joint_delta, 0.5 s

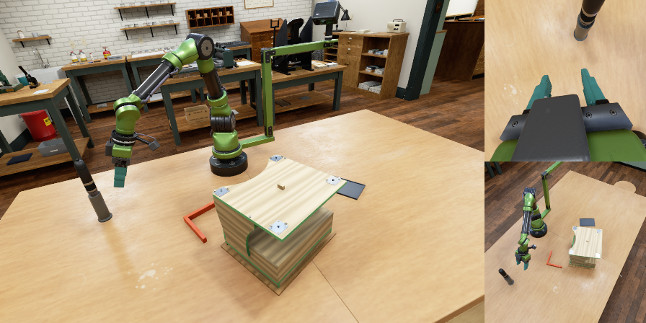R joints 33 14 -29 107 -21 49 26, 192 -401 942, -2 -37 -93, -100 7 0, 58. Camera 957 -238 1350, -83 26 -50, 35 93 -9

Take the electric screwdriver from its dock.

R540551446518495338587500
